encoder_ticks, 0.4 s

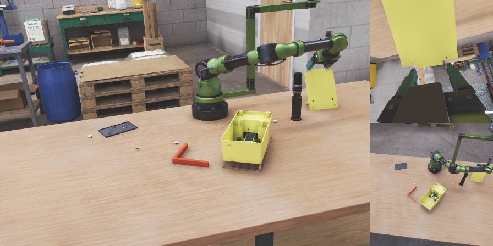R joints -30 72 83 68 -48 94 71, 58 507 184, -78 10 -62, -12 -99 -1, 76. Camera 1510 -410 604, -91 17 -38, 21 97 -7
1703,2868,2987,2822,1504,3118,2853,76

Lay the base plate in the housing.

1692,2845,2981,2772,1464,3190,2817,79
